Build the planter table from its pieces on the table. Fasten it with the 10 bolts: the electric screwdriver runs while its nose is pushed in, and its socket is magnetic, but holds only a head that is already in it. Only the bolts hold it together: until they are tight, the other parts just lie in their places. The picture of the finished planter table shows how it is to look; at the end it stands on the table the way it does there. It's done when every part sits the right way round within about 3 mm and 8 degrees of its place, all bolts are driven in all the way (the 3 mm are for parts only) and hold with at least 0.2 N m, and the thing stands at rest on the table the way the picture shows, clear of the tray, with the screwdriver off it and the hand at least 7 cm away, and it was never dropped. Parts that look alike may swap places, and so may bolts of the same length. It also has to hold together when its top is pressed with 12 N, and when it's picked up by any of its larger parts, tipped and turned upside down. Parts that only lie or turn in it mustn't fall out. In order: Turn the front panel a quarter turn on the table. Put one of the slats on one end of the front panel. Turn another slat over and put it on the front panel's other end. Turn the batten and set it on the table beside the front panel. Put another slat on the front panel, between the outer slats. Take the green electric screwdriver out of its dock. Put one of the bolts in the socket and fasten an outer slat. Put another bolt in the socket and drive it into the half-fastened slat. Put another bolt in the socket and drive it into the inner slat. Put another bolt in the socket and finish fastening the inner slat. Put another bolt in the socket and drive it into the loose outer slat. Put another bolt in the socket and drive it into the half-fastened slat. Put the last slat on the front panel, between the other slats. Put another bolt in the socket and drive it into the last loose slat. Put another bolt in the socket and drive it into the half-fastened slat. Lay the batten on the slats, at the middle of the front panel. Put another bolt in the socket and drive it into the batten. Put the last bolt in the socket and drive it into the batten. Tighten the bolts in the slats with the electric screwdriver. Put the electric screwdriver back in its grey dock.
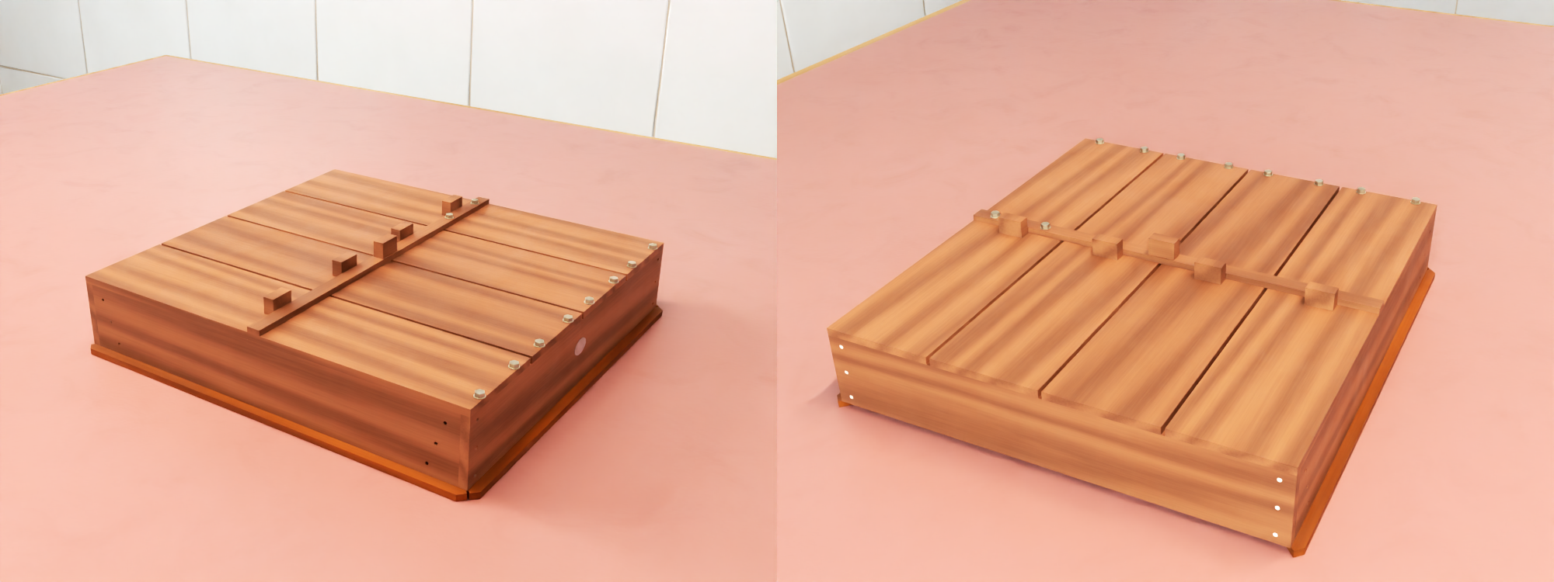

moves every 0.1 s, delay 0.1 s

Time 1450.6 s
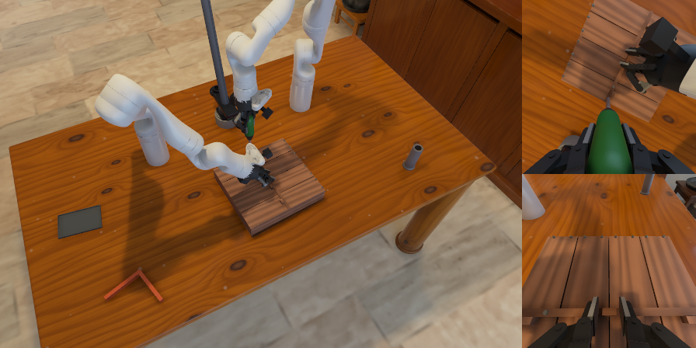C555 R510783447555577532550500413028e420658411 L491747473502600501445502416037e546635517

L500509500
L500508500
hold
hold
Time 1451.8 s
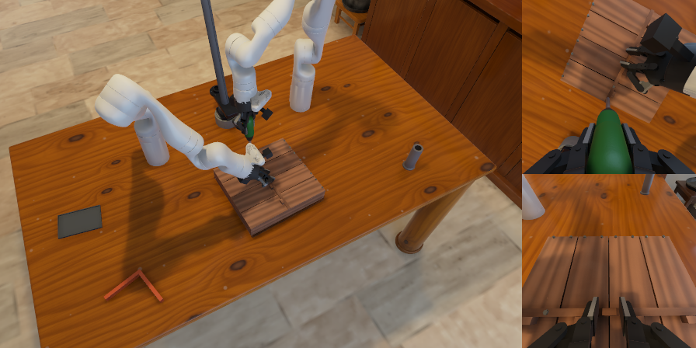C555 R510783447555577532550500413028e420658411 L491748473502600501445502416037e546635516

hold
hold
hold
hold
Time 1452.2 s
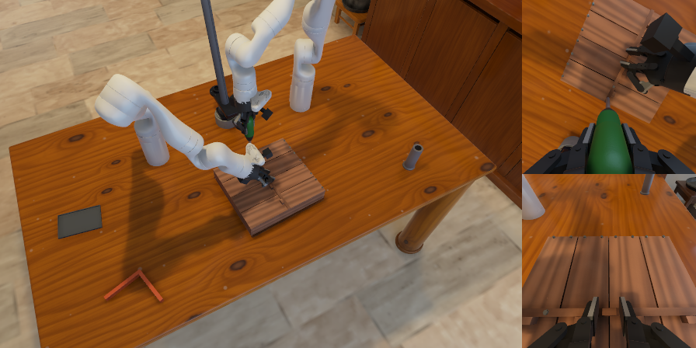C555 R510783447555577532550500413028e420658411 L491748473502600501445502417037e546635516

L500508499
hold
hold
hold
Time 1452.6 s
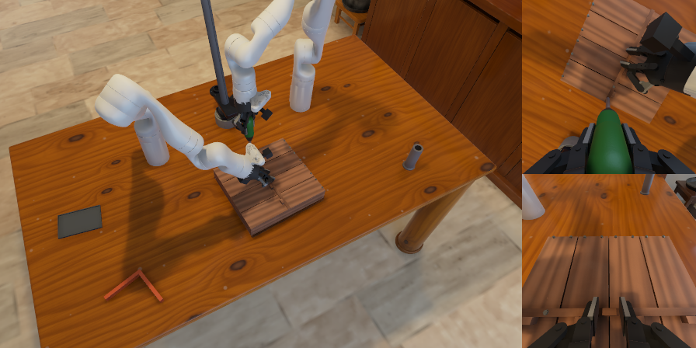C555 R510783447555577532550500413028e420658411 L491748473503600501445502417037e546635516

L501508500
hold
hold
hold
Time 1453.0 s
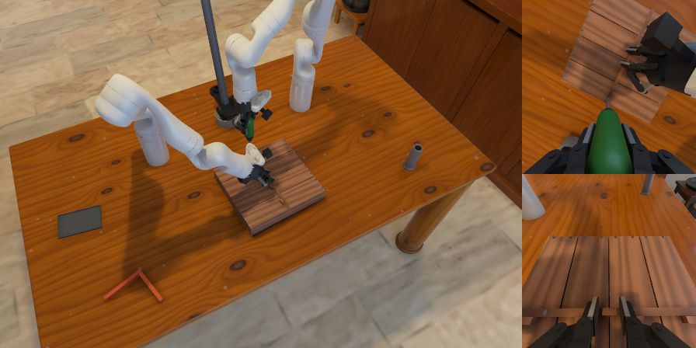C555 R510783447555577532550500413028e420658411 L491748473503600501445502417037e546635516

hold
hold
hold
hold
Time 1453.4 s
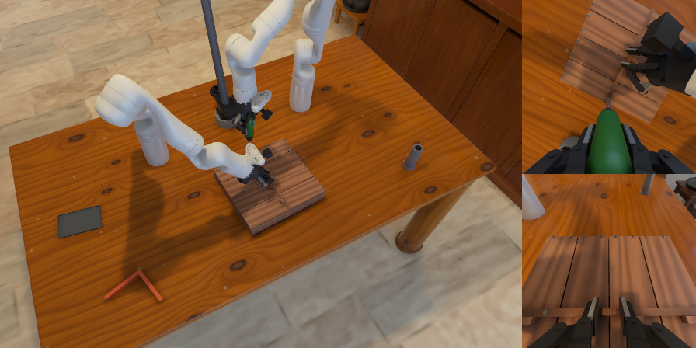C555 R510783447555577532550500413028e420658411 L491749473502600501445502417037e546635516

hold
hold
hold
L501507500
